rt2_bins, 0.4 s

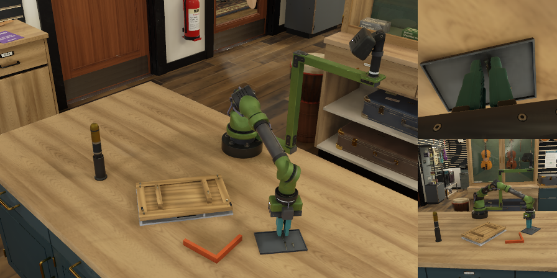R 317 455 25, 0 0 -100, -76 65 0, 12. Camera 1329 1145 1051, -61 -61 -50, -71 70 0

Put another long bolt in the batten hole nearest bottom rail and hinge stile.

0 128 127 121 128 128 128 221
